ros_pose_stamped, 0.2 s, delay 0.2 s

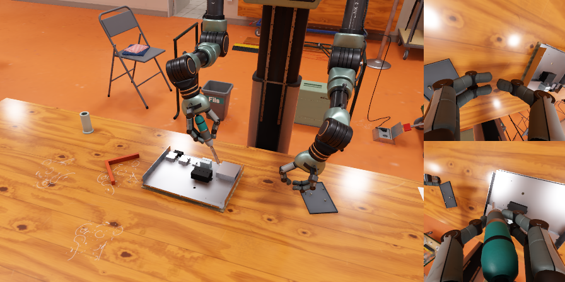R 445 -133 209, 3 38 -92, 25 -90 -36, 19, tips 0 -18 145, 12 20 146, -12 16 146. L 472 155 103, 0 -38 -92, 16 -91 38, 7, tips 0 12 129, 12 -12 130, -12 -11 130. Base. Camera 1317 167 827, -78 -26 -57, -32 95 2
right_pose: {position: {x: 0.4454, y: -0.1328, z: 0.2087}, orientation: {x: -0.973, y: -0.122, z: -0.041, w: 0.190}}
right_gripper: {position: 0.0186}
right_thumb: {thumb_x: 0.0000, thumb_y: -0.0179, thumb_z: 0.1449}
right_index: {index_x: 0.0115, index_y: 0.0197, index_z: 0.1461}
right_middle: {middle_x: -0.0115, middle_y: 0.0158, middle_z: 0.1457}
left_pose: {position: {x: 0.4718, y: 0.1550, z: 0.1029}, orientation: {x: 0.978, y: 0.077, z: -0.016, w: 0.193}}
left_gripper: {position: 0.0066}
left_thumb: {thumb_x: 0.0000, thumb_y: 0.0123, thumb_z: 0.1291}
left_index: {index_x: 0.0115, index_y: -0.0116, index_z: 0.1301}
left_middle: {middle_x: -0.0115, middle_y: -0.0111, middle_z: 0.1304}
base: {forward: 0.0000, left: 0.0000, turn_left: 0.000}

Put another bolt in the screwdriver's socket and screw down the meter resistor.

right_pose: {position: {x: 0.3936, y: -0.1900, z: 0.1853}, orientation: {x: -0.999, y: -0.024, z: -0.014, w: 0.043}}
right_gripper: {position: 0.0039}
right_thumb: {thumb_x: 0.0000, thumb_y: 0.0062, thumb_z: 0.1337}
right_index: {index_x: 0.0115, index_y: -0.0046, index_z: 0.1354}
right_middle: {middle_x: -0.0115, middle_y: 0.0007, middle_z: 0.1397}
left_pose: {position: {x: 0.4308, y: 0.2114, z: 0.0657}, orientation: {x: 0.942, y: 0.322, z: -0.032, w: 0.092}}
left_gripper: {position: 0.0063}
left_thumb: {thumb_x: 0.0000, thumb_y: 0.0124, thumb_z: 0.1290}
left_index: {index_x: 0.0115, index_y: -0.0117, index_z: 0.1300}
left_middle: {middle_x: -0.0115, middle_y: -0.0105, middle_z: 0.1303}
